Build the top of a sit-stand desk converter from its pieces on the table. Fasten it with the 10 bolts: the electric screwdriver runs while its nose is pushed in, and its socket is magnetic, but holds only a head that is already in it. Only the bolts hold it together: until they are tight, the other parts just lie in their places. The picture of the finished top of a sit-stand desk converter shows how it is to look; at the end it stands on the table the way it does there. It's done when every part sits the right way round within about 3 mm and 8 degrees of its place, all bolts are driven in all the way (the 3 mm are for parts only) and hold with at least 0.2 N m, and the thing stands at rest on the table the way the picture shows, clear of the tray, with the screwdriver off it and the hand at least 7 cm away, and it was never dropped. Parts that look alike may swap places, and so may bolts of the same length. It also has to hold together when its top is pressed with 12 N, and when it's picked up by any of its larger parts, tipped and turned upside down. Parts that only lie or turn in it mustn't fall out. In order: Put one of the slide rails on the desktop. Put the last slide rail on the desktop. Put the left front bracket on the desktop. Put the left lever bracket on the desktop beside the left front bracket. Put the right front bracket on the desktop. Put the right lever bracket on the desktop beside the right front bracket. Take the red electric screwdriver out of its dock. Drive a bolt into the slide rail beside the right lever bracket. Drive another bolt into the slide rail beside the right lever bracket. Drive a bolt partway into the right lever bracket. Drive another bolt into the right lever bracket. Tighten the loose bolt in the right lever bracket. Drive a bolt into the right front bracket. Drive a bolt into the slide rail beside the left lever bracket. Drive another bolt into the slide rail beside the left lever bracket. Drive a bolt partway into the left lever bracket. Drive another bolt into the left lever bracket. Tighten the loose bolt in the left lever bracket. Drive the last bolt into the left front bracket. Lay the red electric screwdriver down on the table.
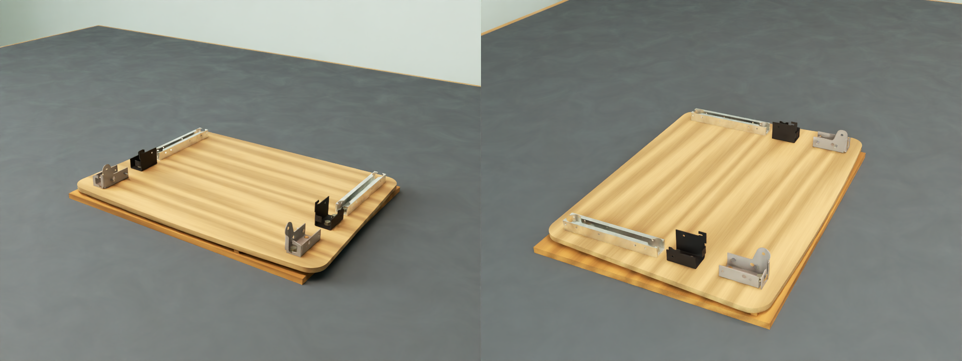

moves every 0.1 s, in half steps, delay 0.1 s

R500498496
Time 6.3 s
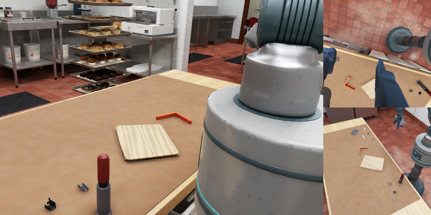C521 R597561500500600499442499418090e579421445

hold
hold
hold
hold
hold
R501496498
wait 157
Re498510492
Re495516484
R500496496e495518481
Re495518481
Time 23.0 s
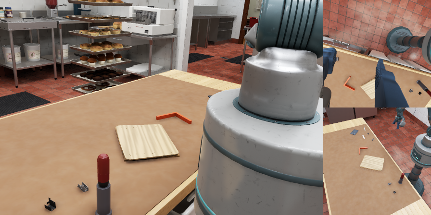C521 R597561500500600498442499418090e579423443

Re495522481
Re494526478
Re493528476
Re493530476
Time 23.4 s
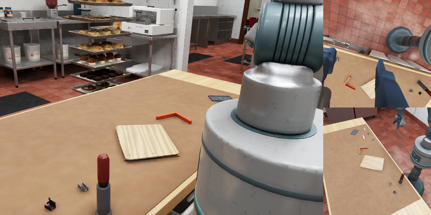C521 R597561500500600499442499418090e577427438

Re493530476
Re492532477
Re494532478
Re494532478
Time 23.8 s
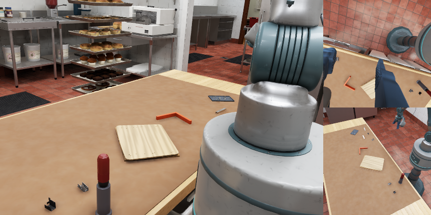C521 R597561500500600499442499418090e575433432

Re495530481
Re495528484
Re496526486
Re497524489
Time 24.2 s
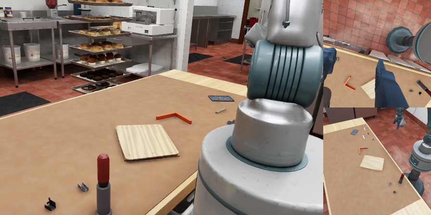C521 R597560500500600499442499418090e574439428

R499500497
Re498514495
hold
hold
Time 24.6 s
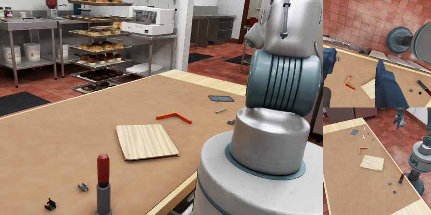C521 R597561500500600499442499418090e573443425

hold
hold
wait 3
R502498497
B500499500
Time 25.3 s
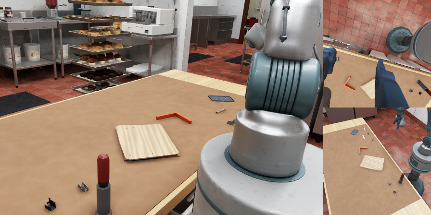C521 R597561500500600499442499418090e573443425

B500495500
B500489500
B500482500
B500474500
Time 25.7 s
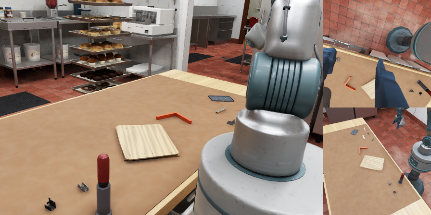C521 R598561502500600499442499418090e574443427

B500467500
B500460500
B500454500
B500449500
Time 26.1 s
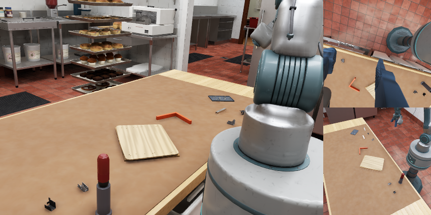C521 R606561513500600499442499418090e582443438

B500444500
B500439500
B500435500
B500432500
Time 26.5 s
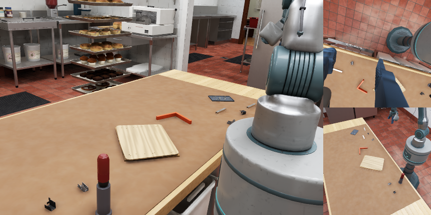C521 R620561532500600499442499418090e596443457

B500430500
B500428500
B500427499
B500427499
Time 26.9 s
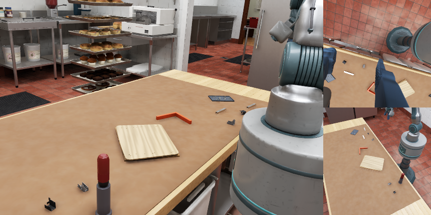C521 R637561556500600499442499418090e613443481

B500427500
B500428500
B500430500
B500433500
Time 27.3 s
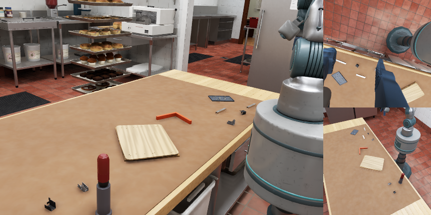C521 R658561584500600499442499419090e635443512

B500437500
B500441500
B500445500
B500450500
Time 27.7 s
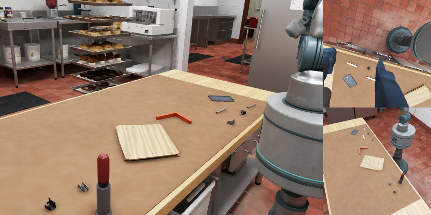C521 R671561603500600498442499419090e647443528

B500456500
B500463500
B500470500
B500477500
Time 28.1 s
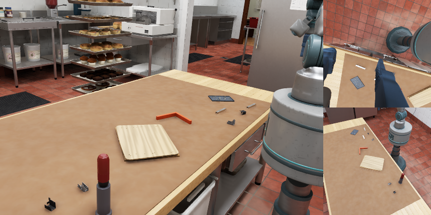C521 R682561619500600498442499419090e658443544

B500483500
B500490500
hold
hold
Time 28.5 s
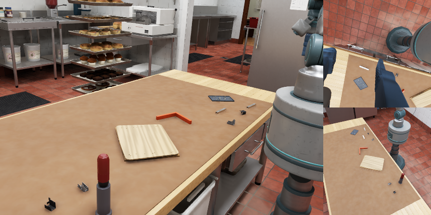C521 R687561625500600498442499419090e662443550

hold
hold
hold
hold
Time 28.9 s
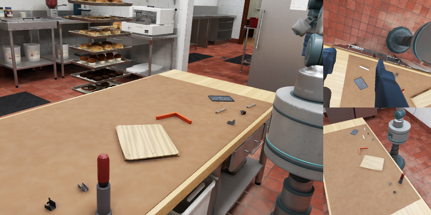C521 R687561625500600499442499419090e663443550

hold
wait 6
R490498497500498500500
R471498498500496500500
R447498500500492500500
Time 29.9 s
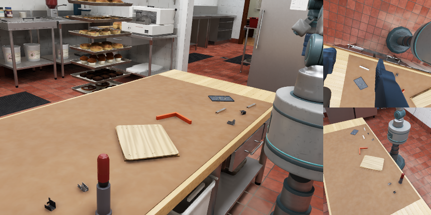C521 R686561625500600498442499418090e662443550

R426498502500488500500
R409498504500484500500
R397498504502484501500
R395498503502484501500
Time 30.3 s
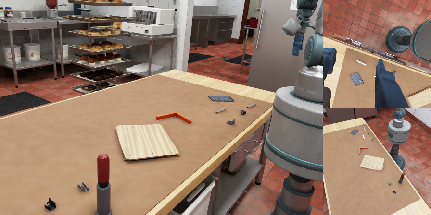C521 R671561626501600498449499414090e657443549

R402498500501484503500
R403500501501484503500
R399500505501484503500
R393500507499482502500
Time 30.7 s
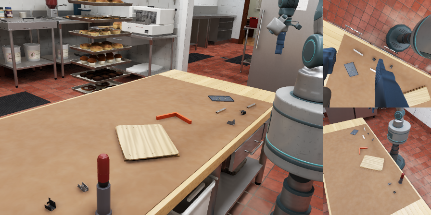C521 R650561627501600499460500408090e651442549

R390498508499482502500
R394498505501484503500
R401500502501484503500
R403500501501484503500
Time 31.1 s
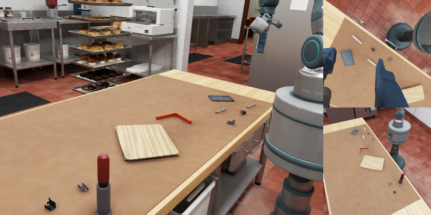C521 R627561630502600499471499404090e643444553

R398498503501484503500
R398494503501484503500
R403492501501484503500
R420492499499488502500
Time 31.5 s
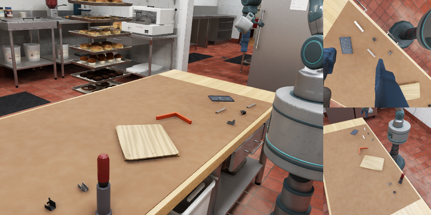C521 R606561631502600499483500401090e635446556

R440494501499490502500
R465496501
R487498499
hold
